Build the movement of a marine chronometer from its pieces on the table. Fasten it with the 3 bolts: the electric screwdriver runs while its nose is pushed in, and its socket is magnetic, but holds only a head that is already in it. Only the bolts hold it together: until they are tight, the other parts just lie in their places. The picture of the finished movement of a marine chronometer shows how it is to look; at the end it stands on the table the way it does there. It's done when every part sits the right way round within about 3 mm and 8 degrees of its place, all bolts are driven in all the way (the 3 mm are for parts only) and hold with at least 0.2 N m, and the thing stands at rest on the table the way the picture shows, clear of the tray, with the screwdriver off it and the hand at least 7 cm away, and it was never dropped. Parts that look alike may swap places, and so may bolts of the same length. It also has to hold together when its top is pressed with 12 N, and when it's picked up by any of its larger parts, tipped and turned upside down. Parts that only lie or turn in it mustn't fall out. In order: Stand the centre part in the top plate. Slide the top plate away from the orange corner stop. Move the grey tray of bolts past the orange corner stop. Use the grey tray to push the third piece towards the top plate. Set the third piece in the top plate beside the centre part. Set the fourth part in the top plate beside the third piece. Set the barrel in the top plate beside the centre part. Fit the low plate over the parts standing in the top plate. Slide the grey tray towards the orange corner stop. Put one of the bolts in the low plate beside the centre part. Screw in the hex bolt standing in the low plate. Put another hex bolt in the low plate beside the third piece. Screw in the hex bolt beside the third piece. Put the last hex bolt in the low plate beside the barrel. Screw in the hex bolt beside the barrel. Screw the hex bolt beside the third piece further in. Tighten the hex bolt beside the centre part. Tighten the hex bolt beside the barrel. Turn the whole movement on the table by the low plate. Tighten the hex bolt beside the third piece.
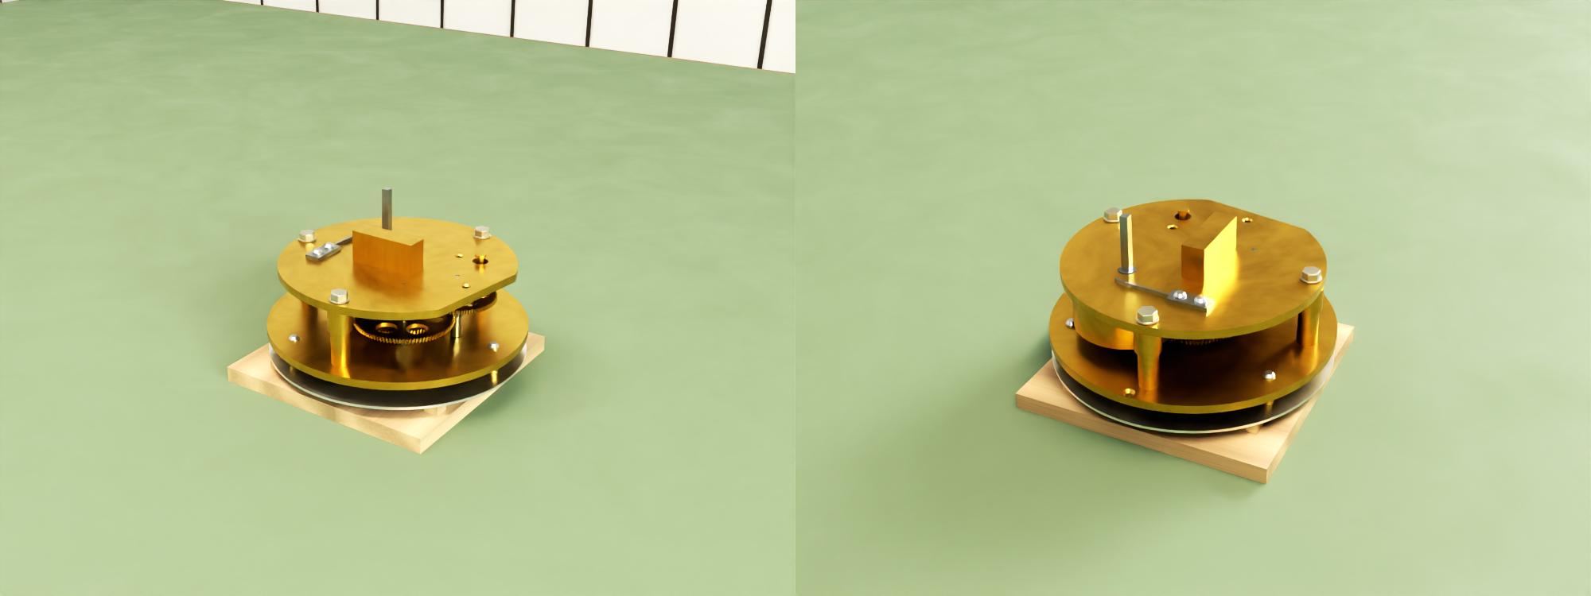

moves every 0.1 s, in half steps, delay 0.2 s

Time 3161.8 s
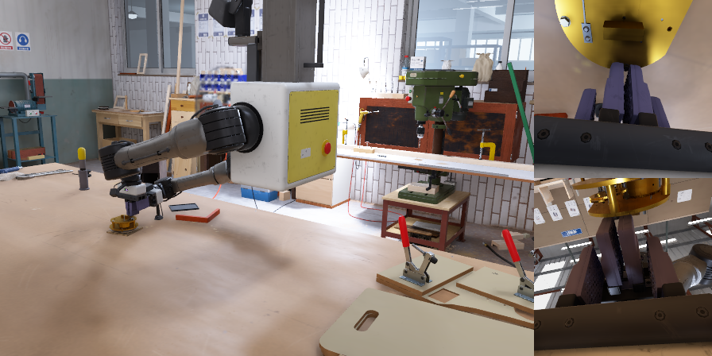C513 R377621661449511414586508450046e476586679 L379629663497600502414497551005e394565582

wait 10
L501518499
hold
hold
hold
hold
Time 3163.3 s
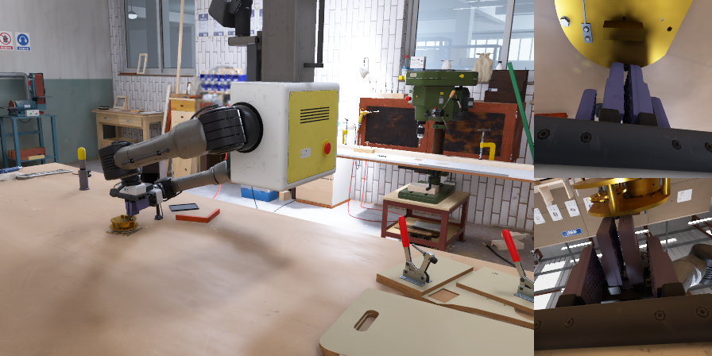C513 R377621661449511414586508450046e476586679 L378629663497600502414497551005e394565582

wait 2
L501520499
L501522499
L501526499
L501528499
L500530497
L501534499
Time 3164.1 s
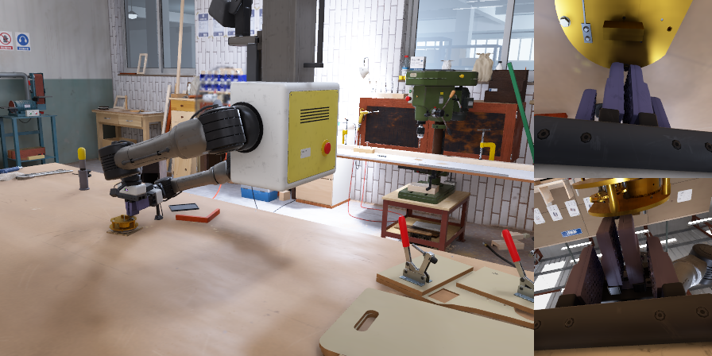C513 R377621661449511414586508450046e476586679 L378629663497600502414497551005e394565582

L501536499
L500538497
L500540497
hold
hold
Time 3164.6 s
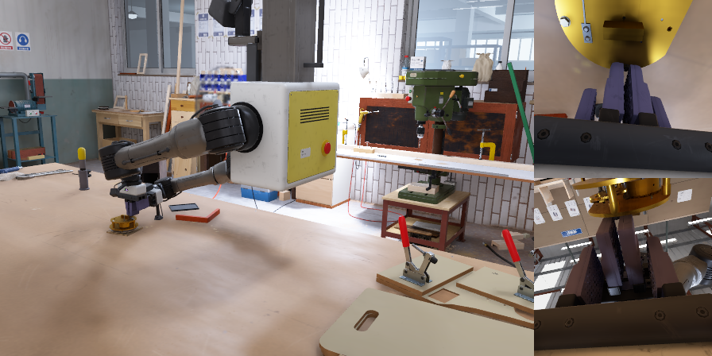C513 R377621661449511414586508450046e476586679 L378629663497600501414497551005e394565582

hold
hold
hold
hold
hold
hold
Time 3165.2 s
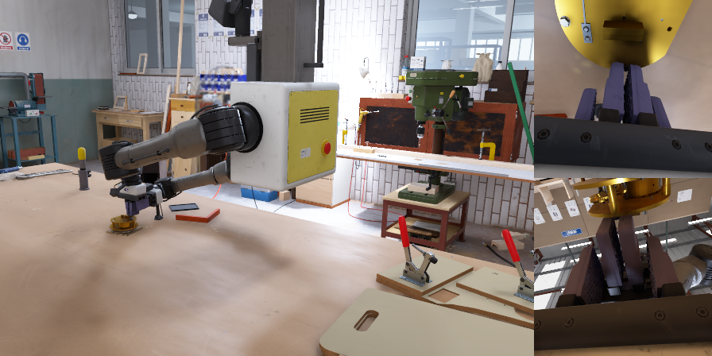C513 R377621661449511414586508450046e476586679 L378629663497600501414497551005e394565582

hold
hold
hold
hold
hold
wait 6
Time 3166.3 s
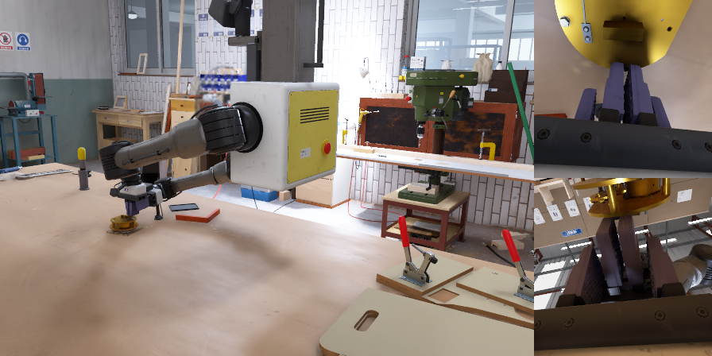C513 R377621661449511414586508450046e476586679 L378629663497600501414497551005e394565582

hold
hold
hold
hold
hold
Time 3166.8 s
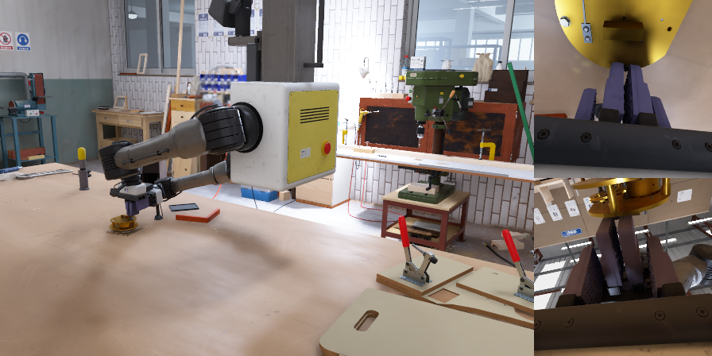C513 R377621661449511414586508450046e476586679 L378629663497600502414497551005e394565582

hold
R503500500500500500460
R503500500500500500460
R503500500500500500460
hold
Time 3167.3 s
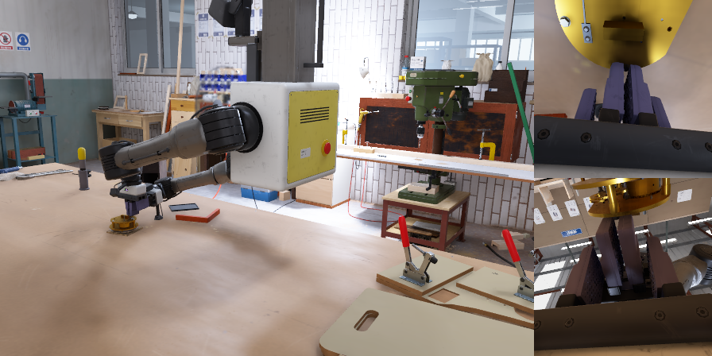C513 R377621661449511414586508450046e476586679 L378629663497600502414497551005e394565582

hold
hold
R501500501500500500460
R501500501500500500467
hold
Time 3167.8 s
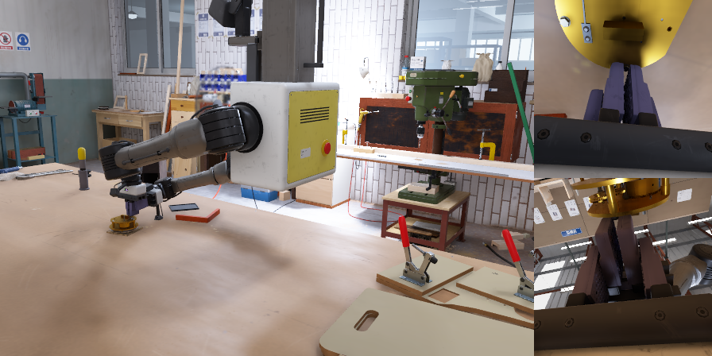C513 R377621661449510414586508450032e476586679 L378629663497600502414497551005e394565582

hold
hold
hold
hold
hold
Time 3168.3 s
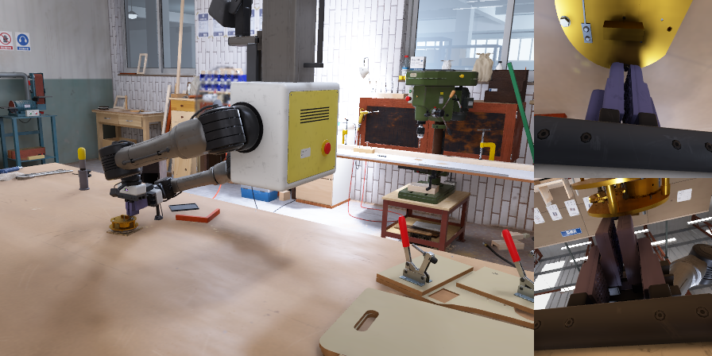C513 R377621661449510414586508450031e476586679 L378629663497600501414497551004e394565582

hold
hold
hold
hold
hold
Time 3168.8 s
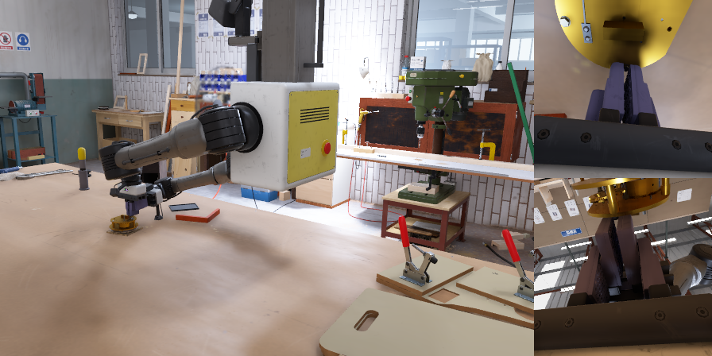C513 R377621661449510414586508450031e476586679 L378629663497600502414497551004e394565582

hold
hold
hold
hold
hold
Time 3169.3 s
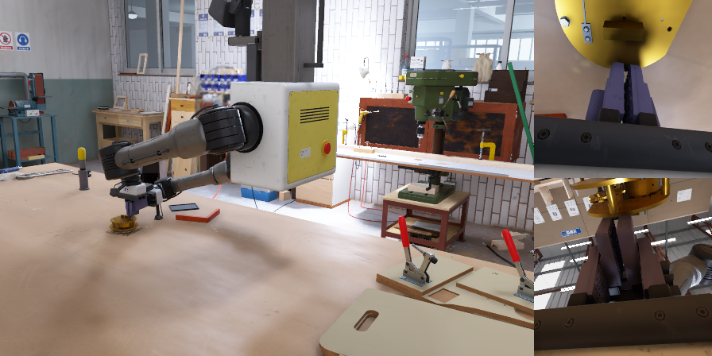C513 R377621661449510414586508450031e476586679 L378629663497600502414497551004e394565582

hold
hold
hold
hold
hold
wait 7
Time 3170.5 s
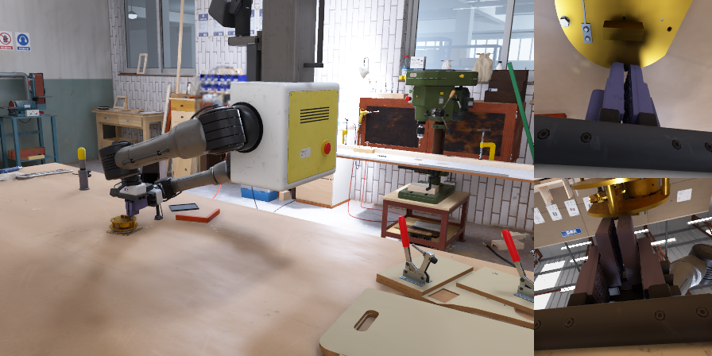C513 R377621661449510414586508450031e476586679 L378629663497600502414497551004e394565582

hold
hold
hold
hold
hold
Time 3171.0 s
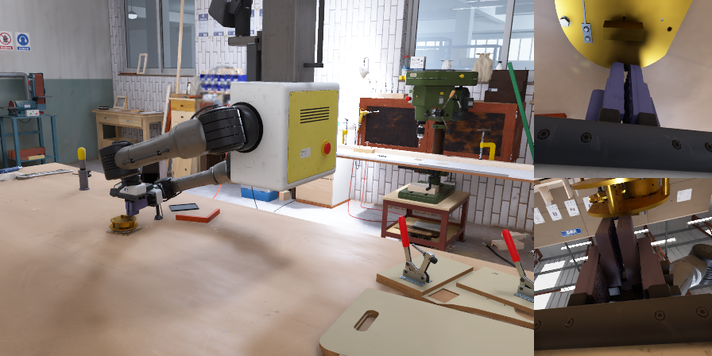C513 R377621661449510414586508450031e476586679 L378629663497600502414497551004e394565582

hold
hold
hold
hold
hold
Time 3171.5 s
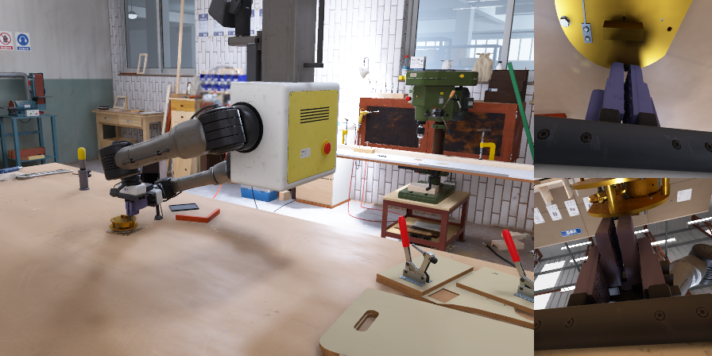C513 R377621661449510414586508450031e476586679 L378629663497600502414497551004e394565582

hold
hold
hold
hold
hold
